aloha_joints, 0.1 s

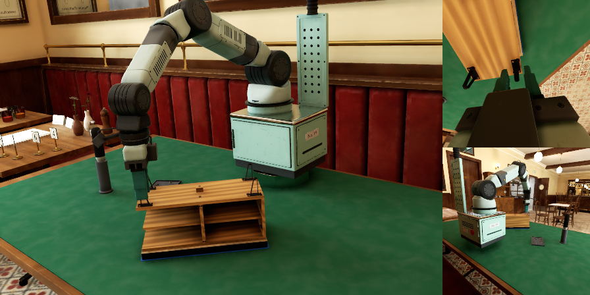R joints 5 56 20 73 -20 55 -118, 598 26 174, 0 0 -100, 70 72 0, 32. Camera 1178 846 573, -69 -66 -30, -67 74 -8
[0.095, 0.976, 0.343, 1.269, -0.350, 0.954, -2.058, 0.34]

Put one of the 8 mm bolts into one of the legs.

[0.098, 0.949, 0.347, 1.260, -0.343, 0.996, -2.057, 0.29]
